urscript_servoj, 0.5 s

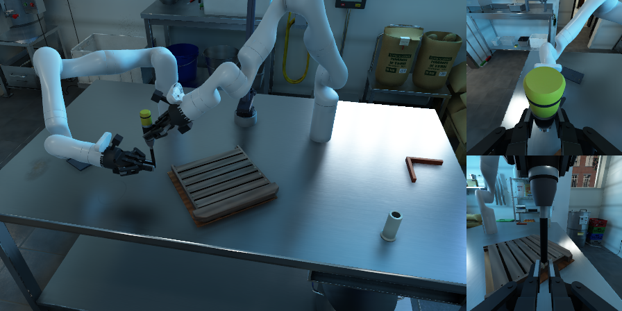R joints -54 82 -52 88 -24 64 129, 521 -243 127, -1 99 -12, 100 1 0, 11. L joints 33 38 -1 84 -70 42 -79, 519 -209 265, 7 -80 -59, -100 -8 -1, 31. Camera 1415 218 914, -78 -15 -61, -19 98 0
servoj([-0.9362, 1.4311, -0.8998, 1.5430, -0.4145, 1.1193, 2.2523]) # right
rq_move(222) # right
servoj([0.5775, 0.6673, -0.0152, 1.4740, -1.2148, 0.7256, -1.3807]) # left
rq_move(161) # left

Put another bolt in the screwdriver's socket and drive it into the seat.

servoj([-0.9372, 1.4316, -0.8990, 1.5427, -0.4135, 1.1204, 2.2525]) # right
servoj([0.5811, 0.6491, -0.0034, 1.4556, -1.1903, 0.7488, -1.4223]) # left
rq_move(254) # left
